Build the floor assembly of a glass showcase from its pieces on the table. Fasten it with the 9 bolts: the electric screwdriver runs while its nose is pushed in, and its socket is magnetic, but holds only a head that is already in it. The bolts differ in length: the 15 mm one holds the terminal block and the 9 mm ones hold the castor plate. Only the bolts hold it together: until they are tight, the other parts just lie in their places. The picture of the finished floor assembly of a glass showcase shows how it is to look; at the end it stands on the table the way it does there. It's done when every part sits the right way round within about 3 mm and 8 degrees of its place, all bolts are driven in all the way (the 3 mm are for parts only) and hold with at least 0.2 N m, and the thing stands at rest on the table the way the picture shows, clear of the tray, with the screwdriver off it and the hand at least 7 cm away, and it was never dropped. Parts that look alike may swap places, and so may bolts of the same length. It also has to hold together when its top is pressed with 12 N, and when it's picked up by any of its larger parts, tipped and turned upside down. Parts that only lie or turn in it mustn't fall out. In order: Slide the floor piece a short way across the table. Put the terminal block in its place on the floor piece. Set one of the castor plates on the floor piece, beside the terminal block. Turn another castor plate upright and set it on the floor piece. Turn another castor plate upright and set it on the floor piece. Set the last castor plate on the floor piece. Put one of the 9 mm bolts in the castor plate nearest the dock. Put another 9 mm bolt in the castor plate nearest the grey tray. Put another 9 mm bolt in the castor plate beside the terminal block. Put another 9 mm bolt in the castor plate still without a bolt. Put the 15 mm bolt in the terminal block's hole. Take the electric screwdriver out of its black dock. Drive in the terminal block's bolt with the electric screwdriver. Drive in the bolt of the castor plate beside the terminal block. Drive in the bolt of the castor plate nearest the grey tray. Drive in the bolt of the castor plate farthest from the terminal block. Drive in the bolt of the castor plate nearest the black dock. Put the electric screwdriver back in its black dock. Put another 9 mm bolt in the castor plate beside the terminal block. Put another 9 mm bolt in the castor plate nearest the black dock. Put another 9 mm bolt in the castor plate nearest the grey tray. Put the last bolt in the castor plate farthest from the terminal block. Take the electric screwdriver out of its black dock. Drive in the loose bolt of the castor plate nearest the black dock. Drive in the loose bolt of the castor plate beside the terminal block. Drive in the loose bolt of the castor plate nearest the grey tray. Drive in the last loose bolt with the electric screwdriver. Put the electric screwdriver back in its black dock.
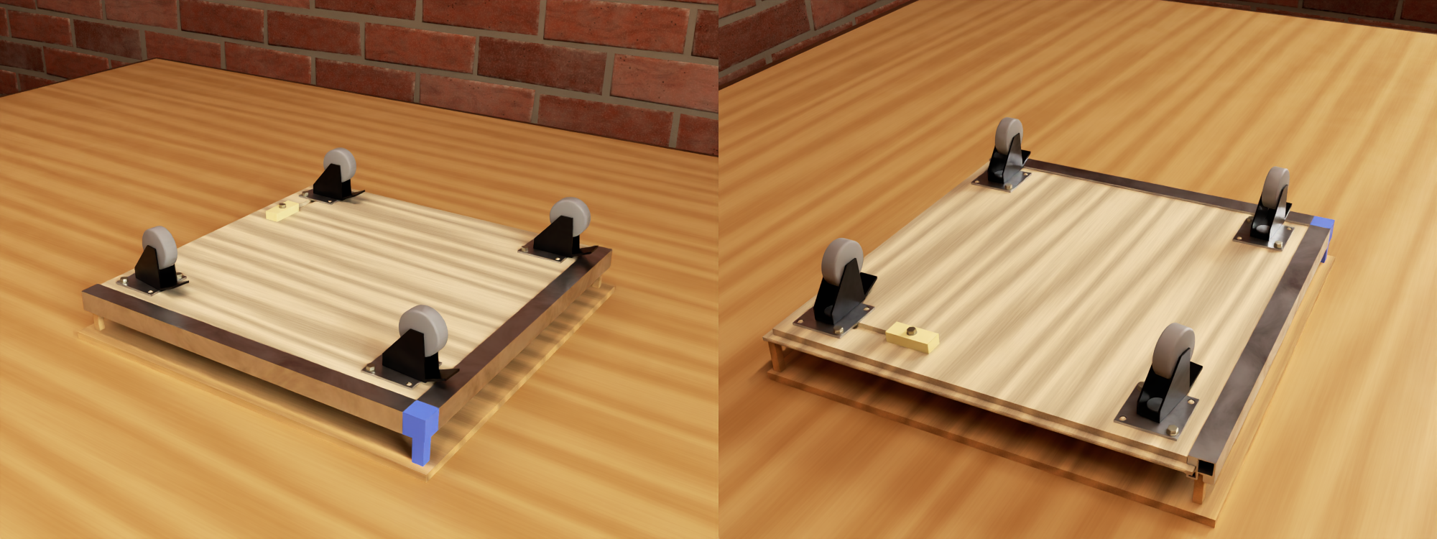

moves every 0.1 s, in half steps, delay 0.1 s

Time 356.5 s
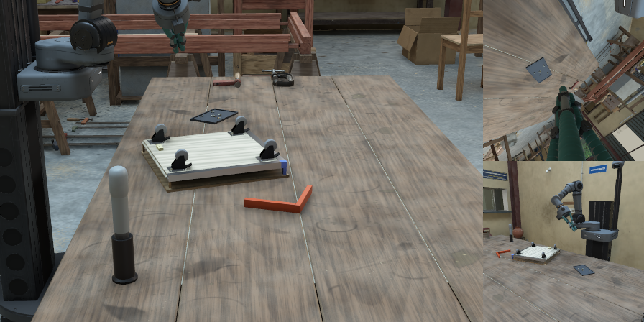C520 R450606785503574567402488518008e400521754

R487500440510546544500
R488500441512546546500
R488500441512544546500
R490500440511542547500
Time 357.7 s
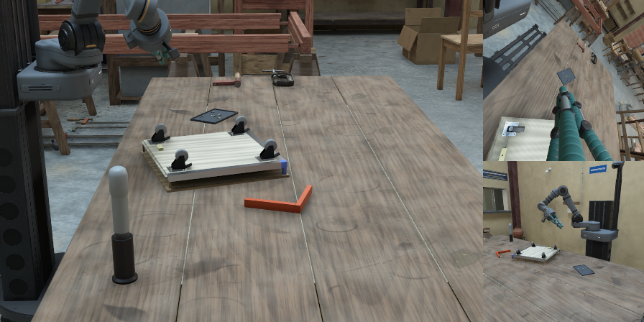C520 R443605744505557582515418555008e409530722

R491500441513534554500
R490502440513534554500
R489506444511532553500
R488514451511528547500
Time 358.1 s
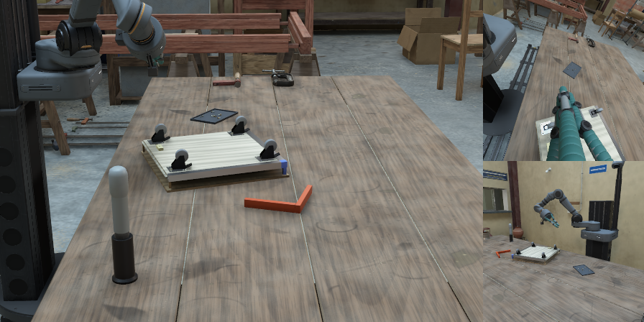C520 R440605731504550586560430538008e410537710

R490526458510522539500
R491544470506516531500
R494560479504512521500
R498576490501506511500
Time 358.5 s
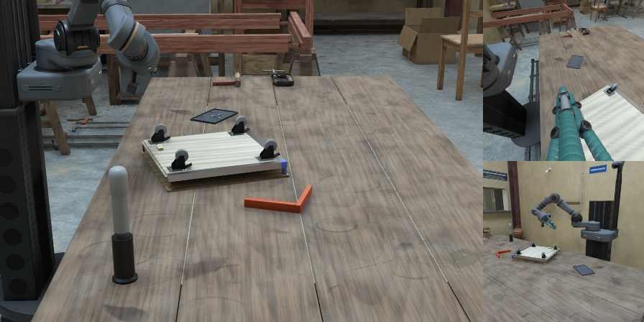C520 R438611721504545589584451521008e411546700

R498588496499502504500
R501590498
R501586498
R501580498
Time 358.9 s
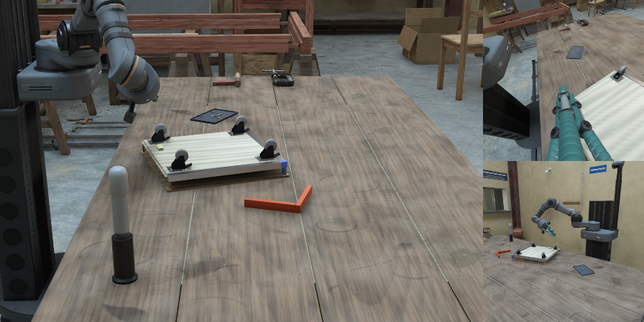C520 R437630720504544590588455518008e414558693

R501574498
R500564497
R500554500
R500540500
